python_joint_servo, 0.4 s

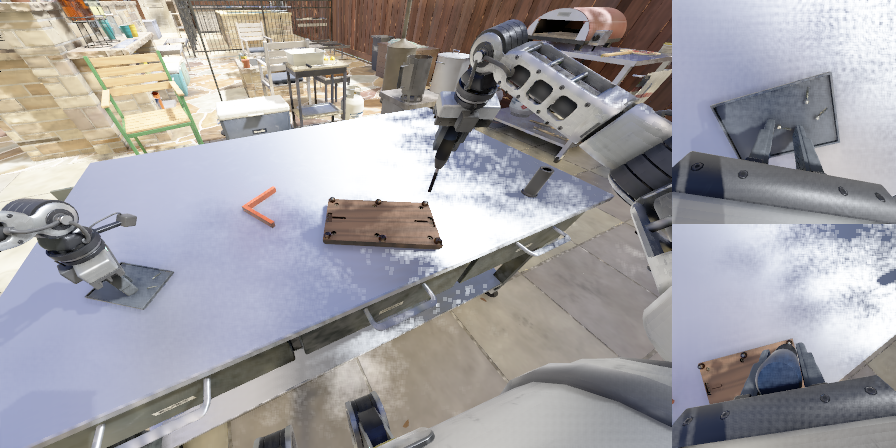R joints 79 60 -60 79 -112 94 -142, 542 -444 219, 30 -13 -95, -41 -91 0, 34. L joints 93 47 -122 73 -79 63 -34, 510 348 15, 0 0 -100, -84 -55 0, 27. Torso joints 356. Base. Head -18 45. Camera 118 -25 472, 67 -21 -71, -30 -95 0
right.servo_j([1.373, 1.053, -1.046, 1.384, -1.950, 1.636, -2.485])
right.gripper.move(0.034)
left.servo_j([1.628, 0.825, -2.122, 1.281, -1.371, 1.094, -0.598])
left.gripper.move(0.027)
torso.move(0.356)
base.move(0.000, 0.000, 0.000)
head.move(-0.306, 0.784)

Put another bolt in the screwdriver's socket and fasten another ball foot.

right.servo_j([1.374, 1.053, -1.045, 1.386, -1.950, 1.638, -2.484])
right.gripper.move(0.024)
left.servo_j([1.690, 0.853, -2.121, 1.328, -1.370, 1.144, -0.429])
left.gripper.move(0.030)
